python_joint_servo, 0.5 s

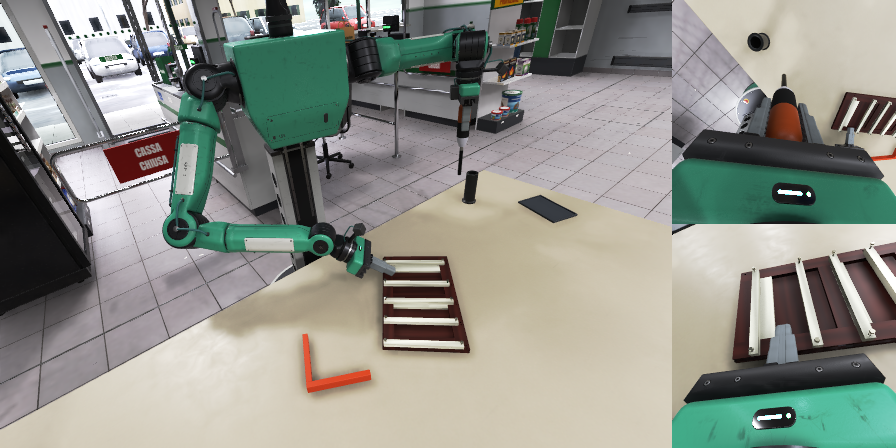R joints 31 27 -69 98 -148 28 7, 530 62 27, 43 73 -53, 86 -50 0, 0. L joints 112 94 -106 134 93 -95 97, 359 429 312, 1 1 -100, 83 -55 0, 36. Torso joints 691. Base. Camera 1122 -288 643, -79 28 -55, 40 91 -11
right.servo_j([0.542, 0.467, -1.213, 1.706, -2.578, 0.487, 0.119])
right.gripper.move(0.000)
left.servo_j([1.962, 1.633, -1.854, 2.337, 1.622, -1.666, 1.695])
left.gripper.move(0.036)
torso.move(0.691)
base.move(0.000, 0.000, 0.000)

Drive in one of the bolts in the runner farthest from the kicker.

right.servo_j([0.543, 0.455, -1.228, 1.669, -2.566, 0.512, 0.111])
left.servo_j([1.942, 1.255, -1.933, 2.338, 1.645, -1.486, 2.124])
left.gripper.move(0.026)
